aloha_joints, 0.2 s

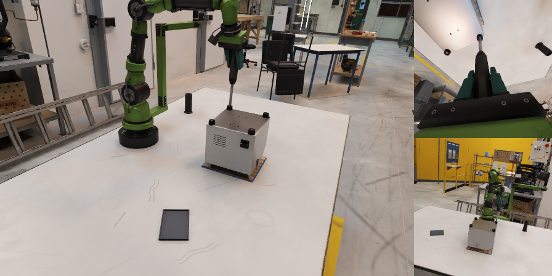R joints -3 4 9 85 -130 -101 142, 363 145 355, 6 35 -94, -99 16 0, 33. Camera 752 -830 563, -40 80 -45, 88 47 5
[-0.050, 0.062, 0.156, 1.485, -2.272, -1.765, 2.473, 0.36]

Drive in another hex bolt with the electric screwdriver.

[-0.050, 0.062, 0.156, 1.488, -2.271, -1.764, 2.472, 0.01]
